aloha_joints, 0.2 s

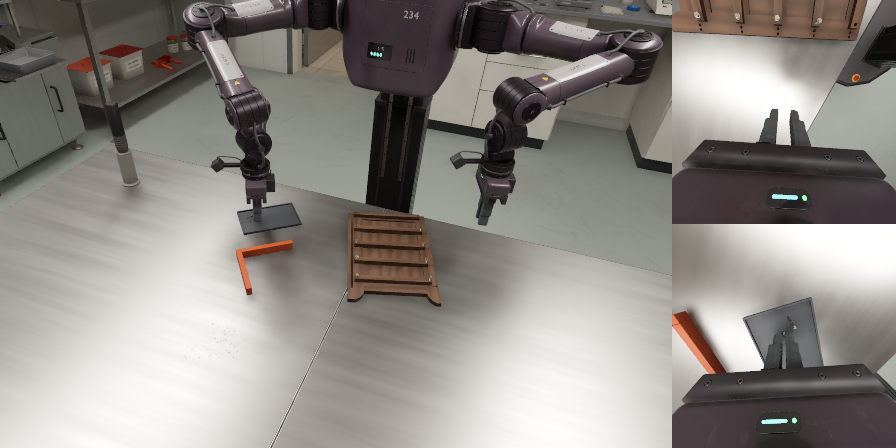R joints 83 47 -107 98 -69 -8 22, 458 -230 781, 0 -1 -100, -89 -46 1, 5. L joints 94 73 -107 123 -79 -6 -116, 365 299 862, 0 0 -100, -97 -26 0, 16. Torso joints 700. Base. Camera 1314 248 1490, -76 -24 -60, -33 94 4
[1.648, 1.279, -1.863, 2.155, -1.374, -0.109, -2.018, 0.15, 1.452, 0.822, -1.864, 1.702, -1.203, -0.136, 0.387, 0.05, 0.700, 0.000, 0.000, 0.000]

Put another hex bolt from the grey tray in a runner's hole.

[1.648, 1.279, -1.862, 2.154, -1.374, -0.108, -2.018, 0.15, 1.449, 0.807, -1.862, 1.688, -1.202, -0.134, 0.388, 0.06, 0.700, 0.000, 0.000, 0.000]
